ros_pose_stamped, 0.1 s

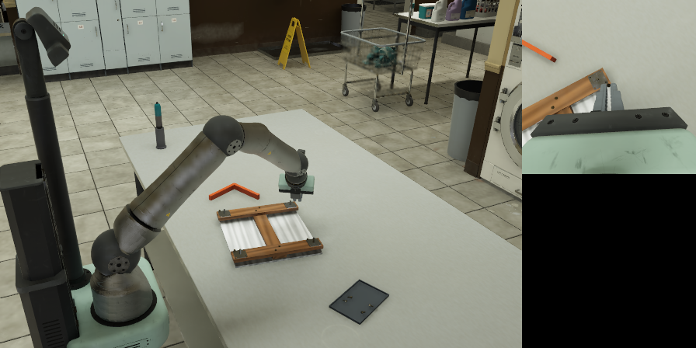R 663 251 79, 30 47 -83, 85 -53 1, 6. Base. Camera -37 -1059 919, 35 82 -45, 92 -39 0
pose: {position: {x: 0.6625, y: 0.2511, z: 0.0792}, orientation: {x: -0.836, y: -0.465, z: -0.258, w: 0.138}}
gripper: {position: 0.0061}
base: {forward: 0.0000, left: 0.0000, turn_left: 0.000}

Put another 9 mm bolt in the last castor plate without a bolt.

pose: {position: {x: 0.6633, y: 0.2594, z: 0.0608}, orientation: {x: -0.801, y: -0.506, z: -0.272, w: 0.169}}
gripper: {position: 0.0000}
